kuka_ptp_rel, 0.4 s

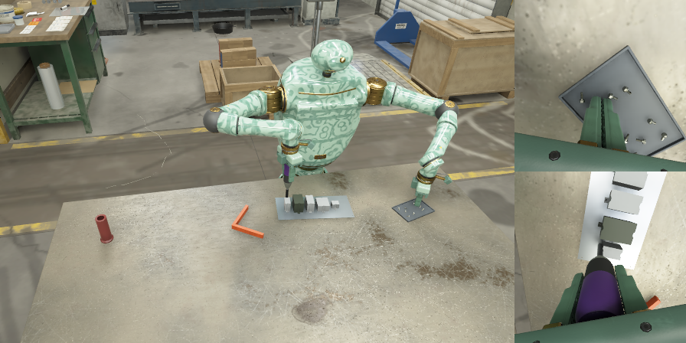R joints 112 59 -95 131 -120 108 -69, 403 -229 158, 0 0 -100, 96 29 0, 37. L joints 98 57 -105 101 108 -85 125, 504 316 15, 0 0 -100, 83 -56 0, 2. Torso joints 227. Base. Camera 1588 -602 1090, -79 17 -59, 20 98 1

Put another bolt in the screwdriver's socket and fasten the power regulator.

R: PTP_REL {A1 1.41, A2 0.01, A3 0.50, A4 -0.23, A5 1.20, A6 1.25, A7 -1.94}
R: GRIP(20.4)
L: PTP_REL {A1 0.01, A2 0.06, A3 0.00, A4 0.07, A5 -0.03, A6 0.01, A7 0.01}
L: GRIP(0.2)
